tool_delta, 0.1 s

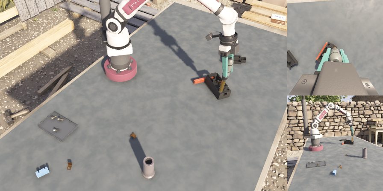R 363 712 807, 19 97 -18, -69 0 -72, 30. Camera 880, 0 73 68, 100 0 0

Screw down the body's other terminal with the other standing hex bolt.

R499500504500500500470
